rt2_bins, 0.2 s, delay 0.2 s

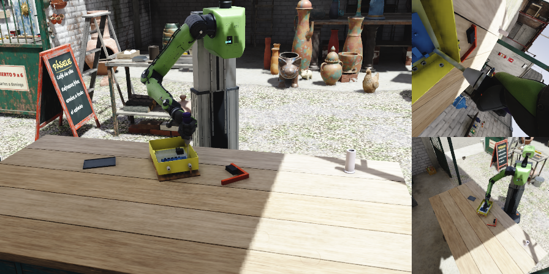R 510 -413 955, 82 -54 -15, 52 84 -18, 0, tips 37 65 102, 19 35 72, 5 34 71, -9 30 67. Base. Camera 2077 -941 1590, -86 35 -37, 38 92 -3

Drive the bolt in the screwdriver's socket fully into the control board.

0 127 128 129 129 129 127 255 128 128 128 128 128 128 128 128 128 128 128 128 128 128 128
